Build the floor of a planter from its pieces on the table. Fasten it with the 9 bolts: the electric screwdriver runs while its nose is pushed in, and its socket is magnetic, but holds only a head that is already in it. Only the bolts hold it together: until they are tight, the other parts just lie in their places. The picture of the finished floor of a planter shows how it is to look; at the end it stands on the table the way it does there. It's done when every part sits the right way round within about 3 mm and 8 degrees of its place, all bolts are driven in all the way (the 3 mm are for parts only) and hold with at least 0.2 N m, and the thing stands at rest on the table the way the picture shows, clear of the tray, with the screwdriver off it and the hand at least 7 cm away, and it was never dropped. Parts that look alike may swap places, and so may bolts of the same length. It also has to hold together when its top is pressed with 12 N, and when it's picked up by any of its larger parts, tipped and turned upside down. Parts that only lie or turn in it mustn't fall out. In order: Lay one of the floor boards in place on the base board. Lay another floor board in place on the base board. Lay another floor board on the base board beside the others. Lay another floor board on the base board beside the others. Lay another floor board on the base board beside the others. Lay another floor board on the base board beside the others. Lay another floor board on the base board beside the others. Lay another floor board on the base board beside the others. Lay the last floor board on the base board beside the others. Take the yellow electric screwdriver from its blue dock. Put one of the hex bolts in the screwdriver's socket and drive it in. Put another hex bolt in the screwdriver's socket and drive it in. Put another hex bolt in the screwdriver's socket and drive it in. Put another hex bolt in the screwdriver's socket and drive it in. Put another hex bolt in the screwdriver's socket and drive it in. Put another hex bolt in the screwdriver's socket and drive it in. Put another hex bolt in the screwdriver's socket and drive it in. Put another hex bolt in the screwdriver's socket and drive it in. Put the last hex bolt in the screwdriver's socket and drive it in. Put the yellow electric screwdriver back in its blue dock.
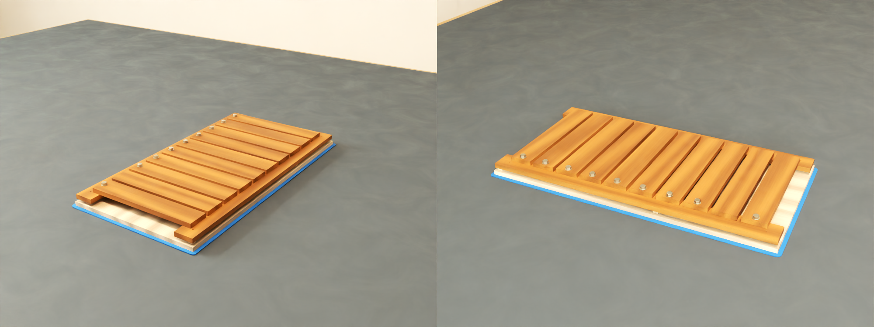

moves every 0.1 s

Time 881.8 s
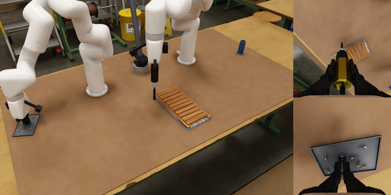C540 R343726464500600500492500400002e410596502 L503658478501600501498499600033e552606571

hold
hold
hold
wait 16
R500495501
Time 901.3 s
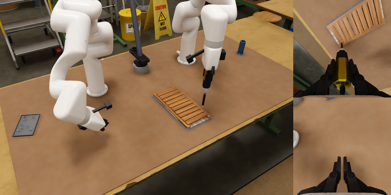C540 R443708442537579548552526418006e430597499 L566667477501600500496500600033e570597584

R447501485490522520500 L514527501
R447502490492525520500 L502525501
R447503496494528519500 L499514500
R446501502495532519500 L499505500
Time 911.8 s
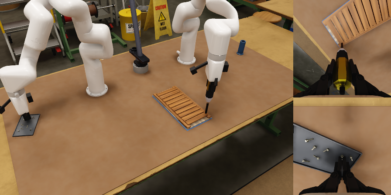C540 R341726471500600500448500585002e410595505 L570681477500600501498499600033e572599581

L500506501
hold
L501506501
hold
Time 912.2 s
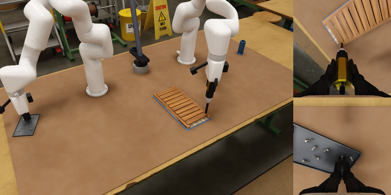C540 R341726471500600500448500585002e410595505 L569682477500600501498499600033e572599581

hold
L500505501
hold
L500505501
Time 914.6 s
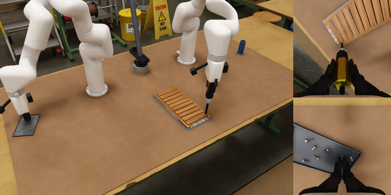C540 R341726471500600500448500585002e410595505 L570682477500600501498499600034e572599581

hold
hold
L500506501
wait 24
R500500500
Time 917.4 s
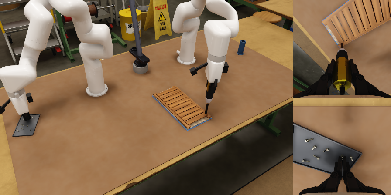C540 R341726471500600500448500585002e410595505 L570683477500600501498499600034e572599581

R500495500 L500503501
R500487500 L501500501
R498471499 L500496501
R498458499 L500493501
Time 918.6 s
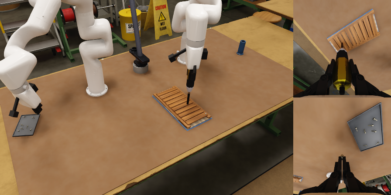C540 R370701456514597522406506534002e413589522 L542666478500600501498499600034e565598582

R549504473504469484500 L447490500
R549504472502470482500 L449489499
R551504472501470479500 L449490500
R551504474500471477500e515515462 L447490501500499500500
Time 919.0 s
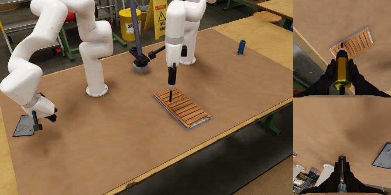C540 R390703445527590534405531492002e419593507 L520662478500600501498499600034e560601577

R552504478499471476500 L449490502500491500500
R554504482498470475500 L455491501500481500500
R554504489498471475500 L472494499500467500500
R554503494497472474500 L486496499500456500500
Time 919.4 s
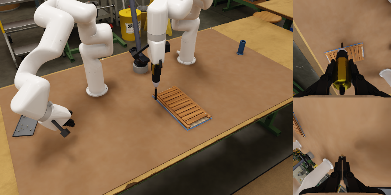C540 R413704439540579546433559455002e424599495 L504659478500600501462499593034e553605572

R556503499497472473500 L495498499499450500500
R554503503496474473500 L499499500499451500500
R554504506496474472500 L501498500500454500500
R552503509496474472500 L501498500500460500500
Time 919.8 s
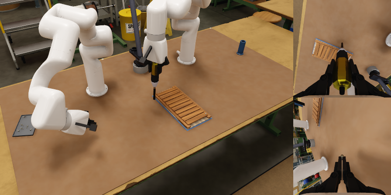C540 R436706441547565560483573434002e426603488 L504659478499600501412499548034e550605573

R550503513496476472500 L501499500500475500500
R549503516496478472500 L500499500500491500500
R551504520495479471500
R551502521494482470500
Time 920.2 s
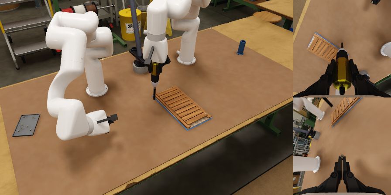C540 R457707448549549572535565432002e428607484 L504659478499600501406499534034e550605573

R550502522494485469500e509507494 L500499500500500500500
R548502521494487469500
R550502520493488469500
R549503518493490469500
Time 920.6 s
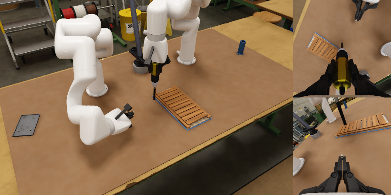C540 R478708457553533579571534438002e432611480 L504659478499600501406499534034e550605573

R548503519494492469500
R544503522494494472500
R537501525495496480500
R530501528497498489500
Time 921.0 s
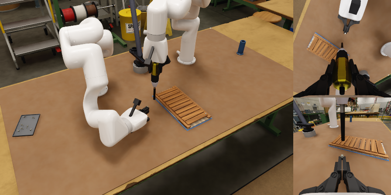C540 R495709467554519582583502444002e434615477 L504659478499600501406499534034e550605573

R524501528
R518500525
R511499516 L500499500500499500500
R504500508500500500500
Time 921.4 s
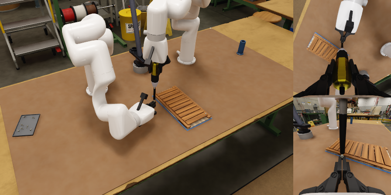C540 R502709477554518582583500445002e437612481 L504659478499600501406499533034e550605573

R499500499
hold
hold
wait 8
R500498500
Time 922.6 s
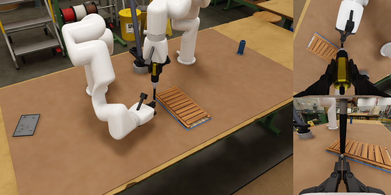C540 R502709476555518582583500444002e437612481 L504659478499600501406499533034e550605573

R501495499
R501493499
R501494500
R500496500
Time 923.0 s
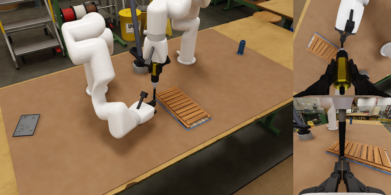C540 R502706476555519582583500444002e436611482 L504659478499600501406499533034e550605573

R500498500
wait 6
R500499500
hold
L500500500500505500500
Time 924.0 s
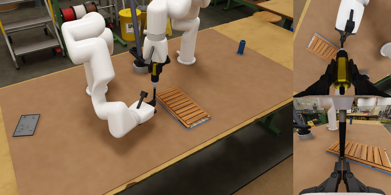C540 R502706476555519582583500444002e436611482 L504659478499600501406499534034e550605573

R499499500 L499500500500516500500
L499500500500524500500
R501499500 L500501500500527500500
L500501500500527500500
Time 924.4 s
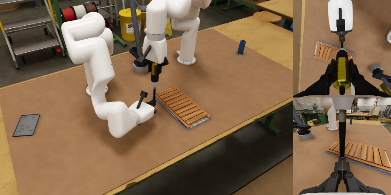C540 R502706476555519582583500444002e436611482 L504659478500600501423499564034e550605572

R501499501 L500501500501527500500
L499501500500527500500
R499499500 L500501500500527501500
R499500499 L499500500500527500500
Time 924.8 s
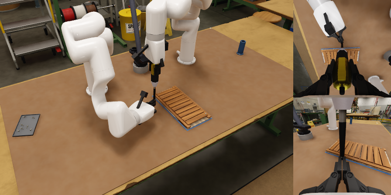C540 R502706476555519582583500444002e436611482 L503659478500600501455499589034e551606571

R500500499 L499500500500527500500
L500500501500527500500
R500499500 L500500500500526501500
L499500500500517500500
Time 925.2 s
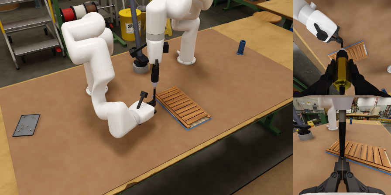C540 R502706476555519582583500444002e436611482 L503659478500600501491499600034e552606571

L499500500500500500500
L500500500500489500500
L500500500500491500500
hold
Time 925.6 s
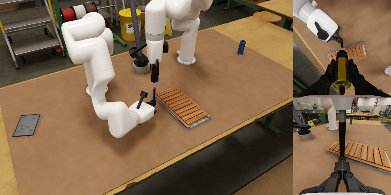C540 R502706476555519582583500444002e436611482 L503659478501600501482499598034e552606571

R500499500 L500500500
hold
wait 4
R500499500501500499500
L500500500500493500500
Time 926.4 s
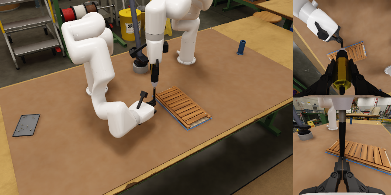C540 R502706476555518582583500444002e436611482 L503659478501600501482499598034e552606571

R500500501 L500501499500482500500
L500500499500475500500
R499499500 L500500500500473500500
R500499499500500500500 L500500500499473500500
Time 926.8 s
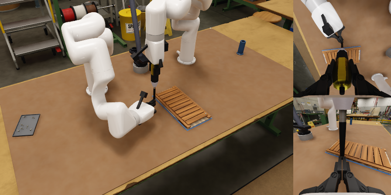C540 R502706476555518582583500444002e436611482 L503659478500600502457498590034e551606571

L500500500499473500500
R501499500 L500500500500473500500
R501499500 L500499500500473500500
L500500500500473501500
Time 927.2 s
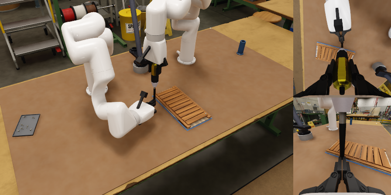C540 R502706476555518582583500444002e436611482 L504659478500600502421499562034e550606572

R499500500 L500499500499473501500
L500499500500473500500
L500499500500473500500
L501499499500485501500
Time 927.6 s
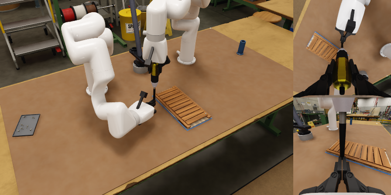C540 R502706476555518582583500444002e436611482 L504659478499600502404499527034e549605573

L500499499500504501500
R500500501 L499499500500512500500
hold
L500499500499502500500
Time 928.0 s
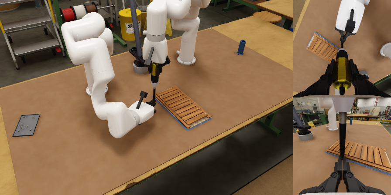C540 R502706476555518582583500444002e436611482 L504659478499600502406499533034e549605572

hold
hold
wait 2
R500500500500500500514
R500500500500500500505
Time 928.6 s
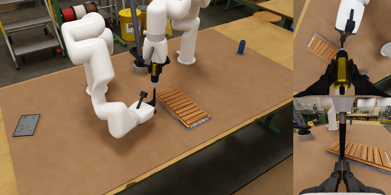C540 R502706476555518582583500444003e436611482 L504659478499600502406499534034e550605573

hold
hold
R499500499
R496500495
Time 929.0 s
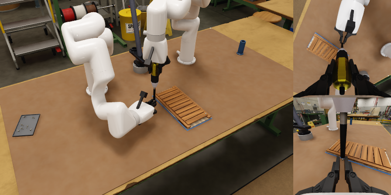C540 R501706476555518582583500444011e436611482 L504659478499600501406499534034e550605573

R492500489
R490500486
R491501488
hold
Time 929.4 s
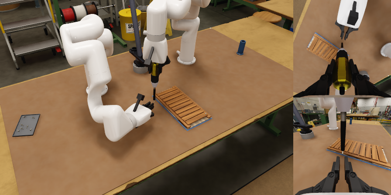C540 R498706471555518582583500444011e435612480 L504659478499600501406499534034e550605573

hold
hold
hold
R500500499
hold
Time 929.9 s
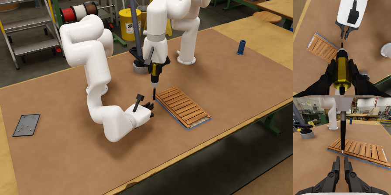C540 R498706471555518582583500444011e435613480 L504659478499600501406499534034e550605573

hold
hold
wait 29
R497499497 L507499500500504500500
R491496488500500501500e500501499 L522502502500513500500
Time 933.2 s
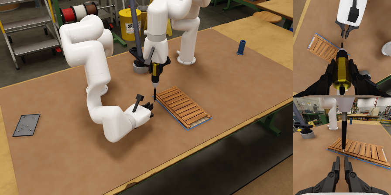C540 R498706471555518582583500444011e434613479 L504659478499600501407499536034e550605573

R481495478502501507497 L539504504500520500500
R470496473505504519500 L547505505500525501500
R458499472509508531500 L550506505500528500500
R451500474511511538500 L551507504500528500500
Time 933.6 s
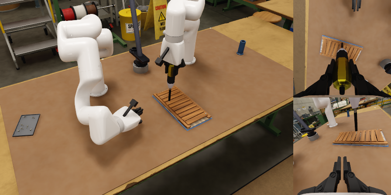C540 R483705458554529579573530439006e432612480 L525662480500600500428499569034e558599580

R449503479513514542500 L551507504501528500500
R449503480513516543500 L551505504501528500500
R448502479512518542500 L550503505500528500500
R448502478511522540500 L551504505500529499500
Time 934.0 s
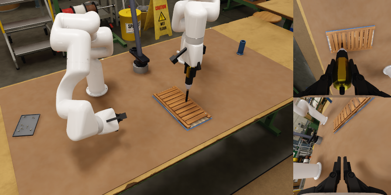C540 R461706449550547572523573436006e430608484 L547665482500600501461499592034e563596586

R449502480510525538500 L549506505500527499500
R447502482510529537500e498491510 L545509505500526499500
R448502485510531535500 L537514504500521500500
R449503490509532533500 L522521502501513500500
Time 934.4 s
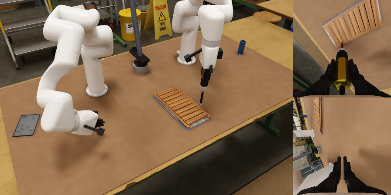C540 R439707442549564559457576452006e428604488 L564670484501600500495500600034e566594590

R449503495508533533500 L512525500501506500500
R448504499508534532500 L504520499
R449503502508534531500 L502511499
R447503506508536531500 L499504499
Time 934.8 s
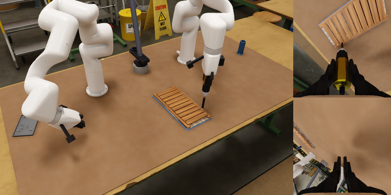C540 R417708442541580544413548495006e426599494 L566678484501600501498499600034e568595588

R447500508506537530500
R448501513505536529500
R448501517505537528500
R451502522504537526500
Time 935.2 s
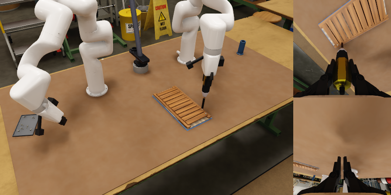C540 R397708446529590533410514541006e423594504 L566678484501600501498499600034e568595588

R452502524502537525500
R452502526500539522500
R454501526497540519500
R455501527495541517500
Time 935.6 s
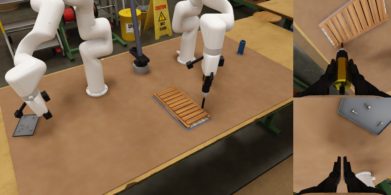C540 R374709458513597518453490588006e415590519 L566678484501600501498499600034e568595588

R457502527494540515500
R456503529493540513500
R457505526492538511500
R466514520493531508500
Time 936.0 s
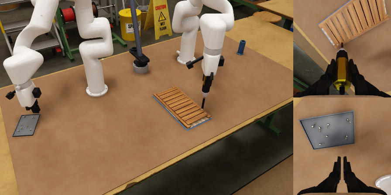C540 R356711469503600503510497599006e408589535 L566678484501600501498499600034e568595588

R478523512495520505500
R488527507498510502500
R494524503499503502500
R498513500
